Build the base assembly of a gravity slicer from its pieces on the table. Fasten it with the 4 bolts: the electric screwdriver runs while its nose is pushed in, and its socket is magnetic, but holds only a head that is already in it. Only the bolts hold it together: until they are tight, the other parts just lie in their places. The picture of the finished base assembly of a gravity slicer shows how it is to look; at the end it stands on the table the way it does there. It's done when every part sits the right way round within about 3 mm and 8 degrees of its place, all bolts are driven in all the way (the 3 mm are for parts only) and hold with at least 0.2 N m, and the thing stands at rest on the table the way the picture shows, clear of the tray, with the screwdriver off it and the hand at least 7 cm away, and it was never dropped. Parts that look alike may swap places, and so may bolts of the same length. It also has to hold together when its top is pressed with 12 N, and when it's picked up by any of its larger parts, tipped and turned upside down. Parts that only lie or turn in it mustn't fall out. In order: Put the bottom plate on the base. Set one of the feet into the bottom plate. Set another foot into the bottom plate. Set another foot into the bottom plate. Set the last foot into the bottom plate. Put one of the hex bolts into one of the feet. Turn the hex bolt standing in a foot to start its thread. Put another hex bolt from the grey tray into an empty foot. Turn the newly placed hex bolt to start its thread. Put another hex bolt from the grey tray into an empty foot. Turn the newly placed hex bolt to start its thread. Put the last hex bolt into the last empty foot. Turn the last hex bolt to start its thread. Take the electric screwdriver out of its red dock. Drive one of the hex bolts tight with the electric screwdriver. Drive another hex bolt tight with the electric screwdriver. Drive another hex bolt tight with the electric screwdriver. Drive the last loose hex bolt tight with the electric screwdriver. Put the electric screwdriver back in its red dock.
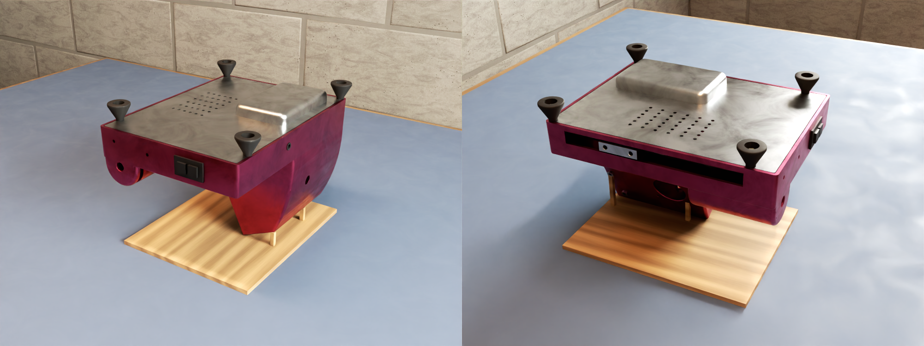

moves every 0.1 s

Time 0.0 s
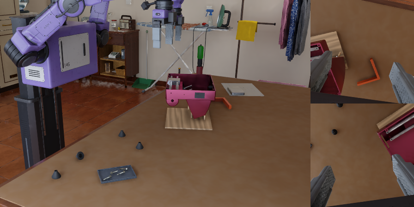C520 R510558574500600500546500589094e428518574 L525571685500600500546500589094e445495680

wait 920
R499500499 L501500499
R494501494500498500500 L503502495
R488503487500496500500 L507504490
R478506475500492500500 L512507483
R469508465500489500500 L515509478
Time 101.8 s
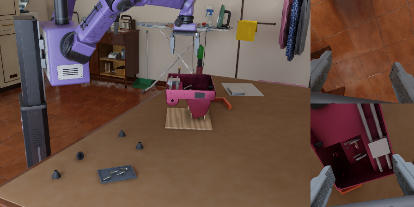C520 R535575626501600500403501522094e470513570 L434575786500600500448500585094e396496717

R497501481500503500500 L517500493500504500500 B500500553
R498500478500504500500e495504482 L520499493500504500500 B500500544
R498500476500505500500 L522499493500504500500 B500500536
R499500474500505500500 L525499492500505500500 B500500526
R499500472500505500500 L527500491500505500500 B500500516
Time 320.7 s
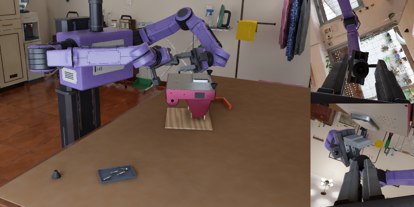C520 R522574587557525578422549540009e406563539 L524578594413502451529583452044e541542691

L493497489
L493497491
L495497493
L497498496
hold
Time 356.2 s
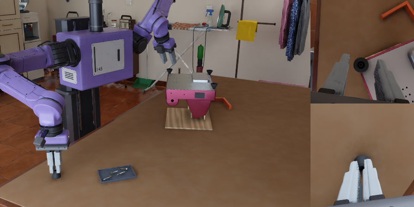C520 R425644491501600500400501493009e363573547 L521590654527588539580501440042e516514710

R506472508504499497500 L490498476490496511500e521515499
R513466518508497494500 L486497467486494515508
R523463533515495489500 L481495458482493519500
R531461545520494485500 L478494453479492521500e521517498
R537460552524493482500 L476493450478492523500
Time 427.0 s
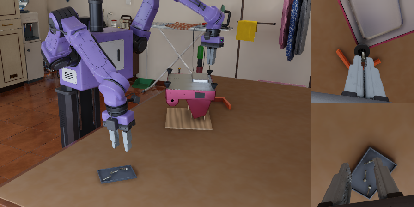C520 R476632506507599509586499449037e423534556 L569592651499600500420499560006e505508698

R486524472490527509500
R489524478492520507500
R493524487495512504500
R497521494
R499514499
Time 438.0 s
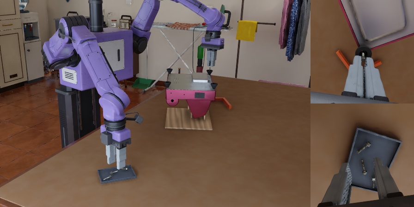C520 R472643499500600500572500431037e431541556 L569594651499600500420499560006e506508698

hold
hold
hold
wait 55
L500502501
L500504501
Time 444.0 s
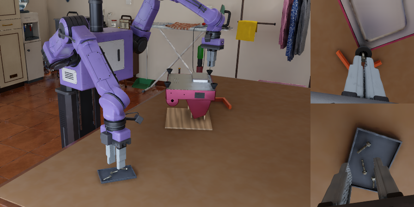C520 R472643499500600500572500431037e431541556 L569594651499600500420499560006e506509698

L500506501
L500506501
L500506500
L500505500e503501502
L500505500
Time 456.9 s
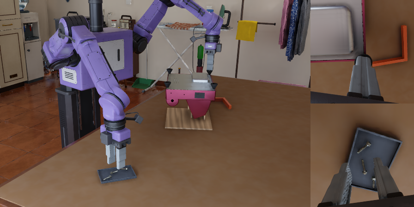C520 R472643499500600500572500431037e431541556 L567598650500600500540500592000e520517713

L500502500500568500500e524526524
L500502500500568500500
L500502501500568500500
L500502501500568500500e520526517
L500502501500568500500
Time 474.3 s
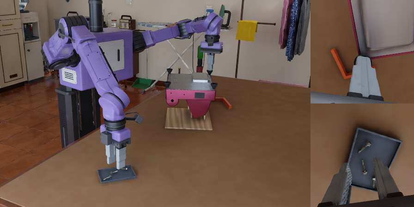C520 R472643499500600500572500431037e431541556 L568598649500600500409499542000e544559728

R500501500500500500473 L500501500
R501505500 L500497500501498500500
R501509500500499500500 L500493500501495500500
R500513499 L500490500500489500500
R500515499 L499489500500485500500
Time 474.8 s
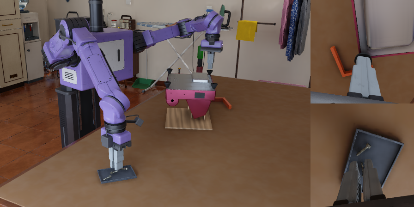C520 R472646499500600500573500431010e432542556 L568596649499600501406499535000e544557728

R499514499 L499490500500482500500e500496499
R500510500 L500491500500481500500
R500506500 L500492500500480500500
R500503500500500500489 L500492500500481500500
L500493500500483500500
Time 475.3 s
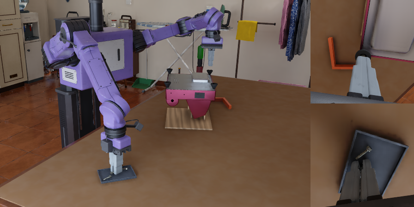C520 R472649499500600500573500431002e433544555 L568592649499600501400499509000e544555728

L500494500500487500500
hold
L500498500
hold
hold
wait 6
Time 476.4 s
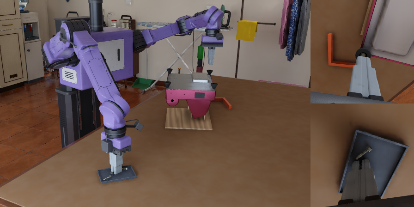C520 R472649499500600500573500431002e433544555 L568591649499600501400499500000e543554728

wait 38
R500495500 L499499499500498500500
R500488500 L498498499500496501500
R503477505500497499500 L496496498500493503500
R506470513500493498500 L495494497500490505500
R512466527500486497500 L493491495500487507500
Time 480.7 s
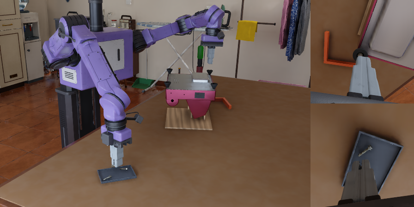C520 R473642501501600500576499435002e431540556 L567590648496600501400496491000e543553727

R518467540500479495500 L492489494501483509500
R522467551499474494500e483464521 L491488493501481511500
R524468556499471493500 L490487493502479511500
R525468558499470493500 L489486492502478512500
R526468559498470492500 L489485492503478512538
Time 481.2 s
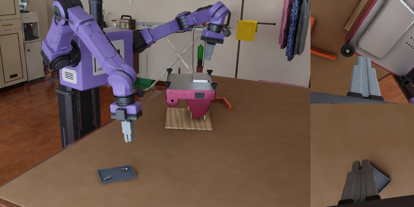C520 R483628522510599500594490468002e425525565 L563585645480598499409481463000e542548723

R527469559498470492500 L489486491504478512500
R527469558497470492500 L489486491505479512500
R527469558496470493500 L489485491506479512500
R527469557495470492500 L490485492506479512500
R527469558495471492500 L490485492507479512500
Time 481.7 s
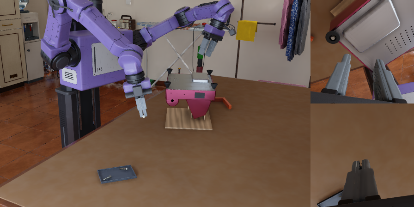C520 R494616546521598500597479511002e419516574 L559579642464593498429471436038e541542717

R527469558495471492500e487487513 L489485492507479512500
R526469558494471492500 L489485492508480512500
R525469557493471492500 L489485492509480512500
R525469557492472492500 L489485492510481512500
R525469558492472492500 L489485492510481512500
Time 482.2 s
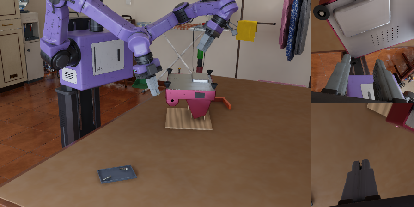C520 R505603570532595501581472551002e415510581 L554572639449586497456471415038e539537712

R526469558491472491500 L490484492510481512500
R527468558491472491500 L490485492511482512500
R527469558490472491500e502496512 L490484492512482513500e497494486
R527469558489472491500 L490485492513483513500
R527471558488472491500 L490485492513483513500
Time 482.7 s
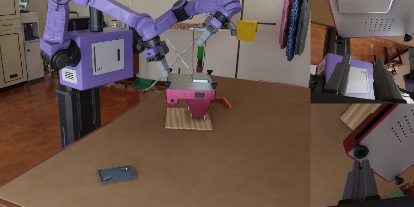C520 R517590594542591502550474583002e415508588 L550566636436576495485481403038e537533707

R527474560487472491500 L490485492514484512500
R527476561487472491500 L488487492513485512500
R527477562486472491500 L486492492512486511500
R526478560486474491500 L483499494509490508500
R525479557486475491500 L482507496506494505500
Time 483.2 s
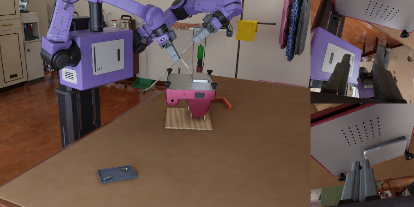C520 R528580619552585503511489599002e421507597 L544562633426567494506498400038e536531703

R521482548488479492500e514503517 L482511498
R516486537491484493500 L485512499
R510492523494490496500 L490508499
L495504499
R502498504499498499500 L498502499
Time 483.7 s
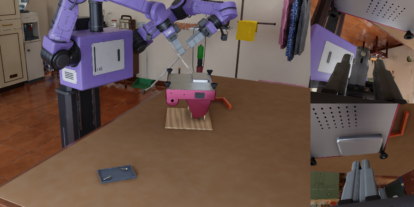C520 R534575632557582504492500600002e425508602 L540566632425566494507499400038e535531706

hold
hold
R500500499
hold
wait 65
L499500500500500500479
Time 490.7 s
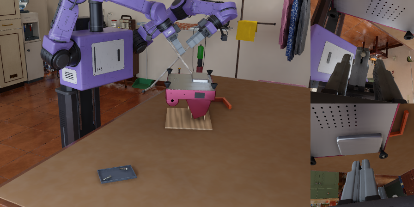C520 R534575632557582504492500600002e425508602 L540566632425566494507499400038e535531706

L496502500
L493506500
L491508499
L491509500
L493506500
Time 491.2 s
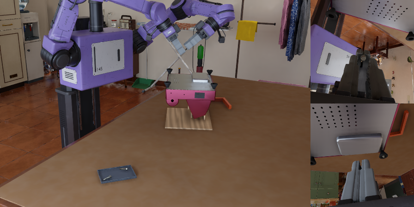C520 R534575632557582504492500600002e425508602 L537569632425566494507499400017e535531707

L496504500
hold
hold
hold
L500499500500500500483
hold
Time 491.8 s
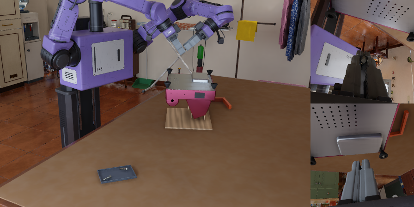C520 R534575632557582505492500600002e425508602 L536569632425566494507499400007e535531708

hold
hold
hold
hold
hold
hold
hold
hold
L500500500
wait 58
R500500500500500500514
R500500500500500500511
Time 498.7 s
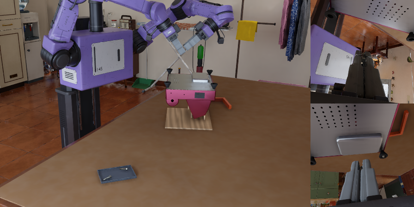C520 R534575632557582504492500600017e425508602 L536569632425566494507499400006e535531708

hold
hold
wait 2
R498500500
R491500499e494498493
R483499498e488497486 L500499500
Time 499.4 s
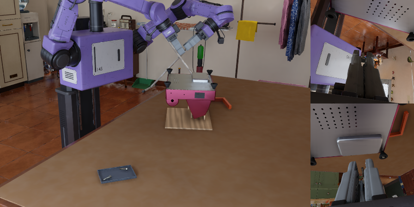C520 R533575632557582504492500600013e425508602 L536569632425566494507499400006e535531708

R473500495e482497477 L505496499501498499500
R467503490500500502500e480499469 L510494497504496498500
R468510476501501505500e483504462 L513496493510491496500
R473518463501502508500 L513501488516485495500
R477525449502503510500 L512506483521480493500
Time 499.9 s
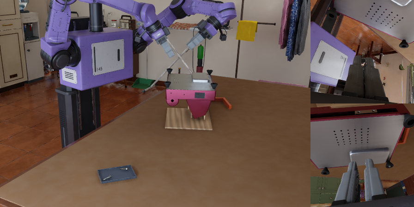C520 R521578623553584504493499600013e418508590 L540568630429570494519510402006e534530704

R479528442502503511500e491513459 L513509481523476492500
R478530440502503512500 L513510480524474491500
R477530439502503513524 L513510480523473490500
R477531439501503513500 L512509480523472490500
R477530439501503513500e491519468 L513509480522472490500
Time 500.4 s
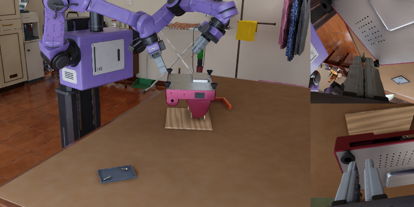C520 R511591598539592505498495600013e413514574 L546572622441581495556536425006e530526693

R478530439501503513500 L513508480521471490500
R478529439501504512500 L513509480519470490500
R479529438501504512500 L513509480518470490500
R478529439500504512500 L513509481517469490500
R478529439500504513500e498519479 L513508481516469490500
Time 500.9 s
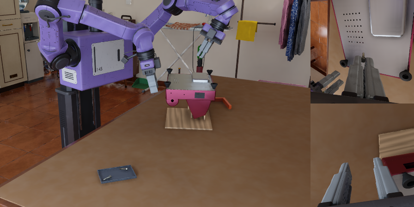C520 R502603573522597506504493600037e410522562 L551576614455589496585541468006e525524682

R477529439500504513500 L513508481516468490500
R478529439500504512500 L513508480515468490500
R478529438500504512500 L513508480514467489500
R478529438500504512500 L513509480512467489500
R478528439499504512500e509521486 L513509481511466489500
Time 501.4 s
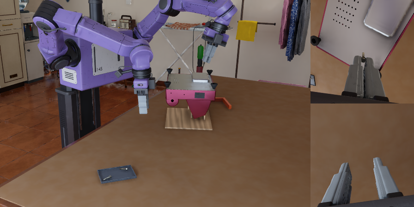C520 R492615547505600506511493599037e411530555 L556579605471596498594529519006e520525672

R478528439499504512500 L513509481509466489500
R478528440499504512500 L513508480508466489500
R477529439499504512500 L514508480507466489500
R477529439499503512500 L514508480507465489500
R477528439498503512500 L514507480505465489500
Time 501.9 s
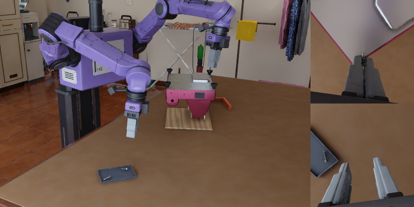C520 R482627522488599506517496598037e417540550 L561583597488599499575510565006e516529662

R479527442498503512500e523534491 L513508480504466489500
R482527449498503510500 L511510482503469490500
R485527459498503508500 L509514486502474492500
R491526473499502505500 L506519491501483495500
R497523486 L504520496
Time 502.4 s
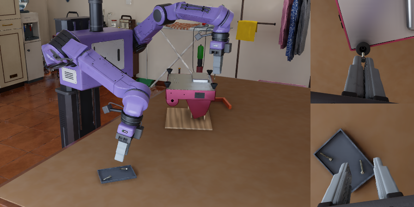C520 R475639503475597506521499598037e425554547 L565588590500600500546500589006e513535655

R500516496499500501500 L502516500500497499500
L501508501
hold
hold
hold
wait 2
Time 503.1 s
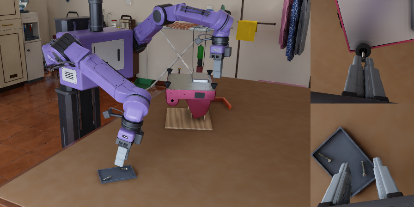C520 R475642503475597505521500598037e427556547 L566591590500600500545500589006e513535655

hold
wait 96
L499502500
L498504501
L497506501
L498507501
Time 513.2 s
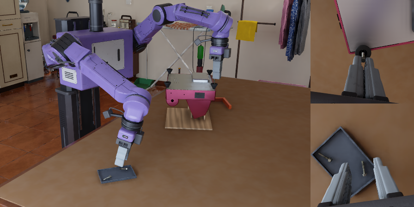C520 R475642503475597505521500598037e427556547 L565593590500600500545500589006e512534655

hold
L499503500
hold
hold
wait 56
L501501500
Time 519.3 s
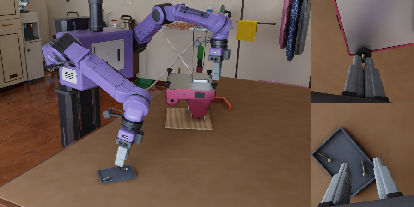C520 R475642503475597505521500598037e427556547 L565594590500600500545500589006e512534655

L503503501
L502505501
L501506501
L499507500
L499506499
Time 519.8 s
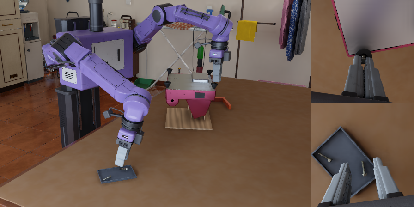C520 R475642503475597505521500598037e427556547 L565596591500600500545500589006e512535655

L499505499
L499505499
L500504500
L500504500
L500503500
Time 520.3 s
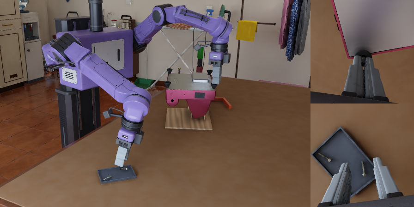C520 R475642503475597505521500598037e427556547 L565598590500600500545500589006e512535654

hold
hold
hold
hold
hold
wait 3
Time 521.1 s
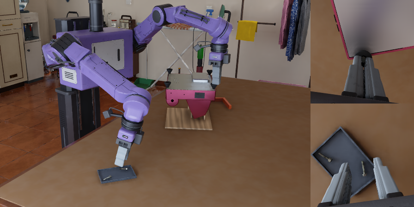C520 R475642503475597505521500598037e427556547 L565598590500600500545500589006e512535654

hold
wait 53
L500500500500500500514
L500500500500500500506
hold
L500498500
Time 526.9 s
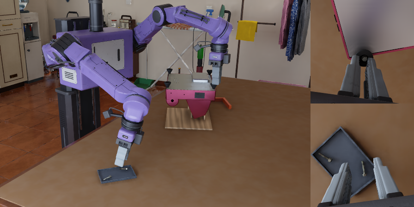C520 R475642503475597505521500598037e427556547 L565598590500600500545500589012e512535654

L500494500
L497494501
L494496503500500500488
L493499503500486500500
L495499502500467500500
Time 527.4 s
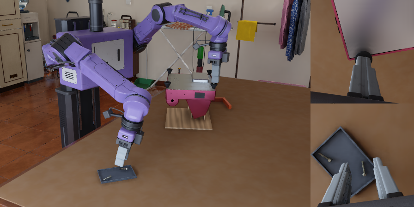C520 R475642503475597505521500598037e427556547 L564597591500600500543500591000e511533655

L498499501500451500500e495499499
L500500501500443500500e500500500
L501500501500441500500
L500500501500440500500e500499500
L500500500500440500500e500499500
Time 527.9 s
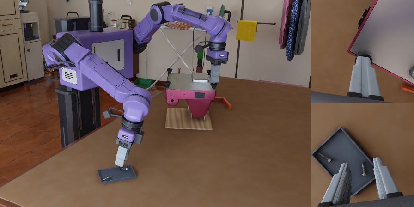C520 R475642503475597505521500598037e427557547 L563597591500600501467499594000e510533654

R500500500 L499500500500439500500
L500500500500439500500
L500500500500439500500
L500500500500440500500
L500500500500441500500
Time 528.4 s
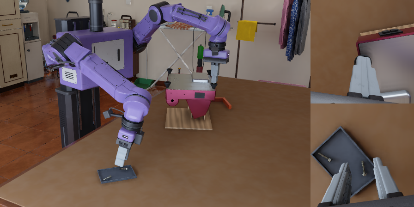C520 R475642503475597505521500598037e427557547 L564597590499600501406499535000e508533653

L500501500500454500500
L500503500500473500500
L500504500500489500500
hold
L500503501
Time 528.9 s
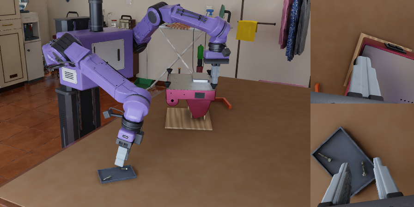C520 R475642503475597505521500598037e427556547 L564598590499600501400499494000e507534652

hold
hold
hold
hold
hold
